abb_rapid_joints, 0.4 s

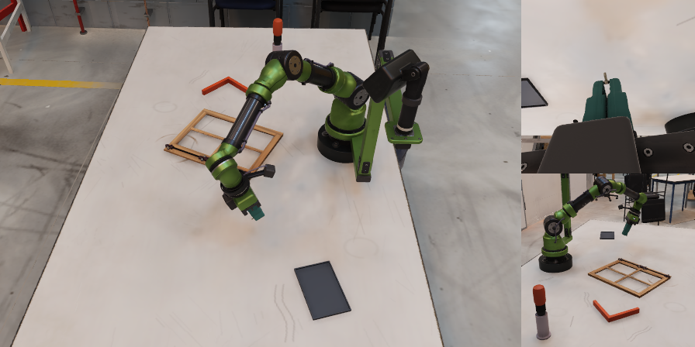R joints -35 51 29 69 -41 102 4, 264 380 89, -36 -16 -92, 42 -91 0, 6. Camera 219 1229 1043, 3 -72 -69, -100 -4 -1
MoveAbsJ [-34.7,51.0,28.6,68.5,-41.4,102.0,3.7], vmax, fine, tool0;
g_MoveTo 6.1;

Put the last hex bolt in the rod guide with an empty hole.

MoveAbsJ [-19.6,51.2,25.4,71.2,-27.1,102.8,13.6], vmax, fine, tool0;
g_MoveTo 0.0;
